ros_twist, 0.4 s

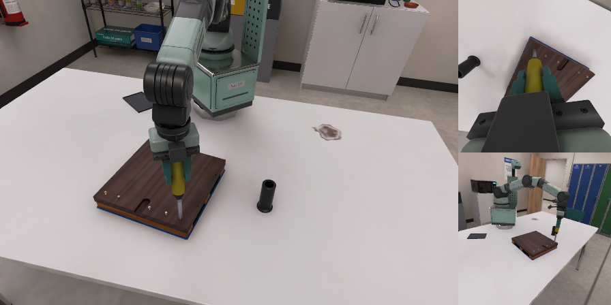R 412 489 215, 0 0 -100, 96 -27 0, 30. Camera 597 930 684, -45 -62 -65, -83 55 5

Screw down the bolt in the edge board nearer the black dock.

twist: {linear: {x: 0.000, y: 0.000, z: 0.000}, angular: {x: 0.00, y: 0.00, z: 0.00}}
gripper: {position: 0.000}
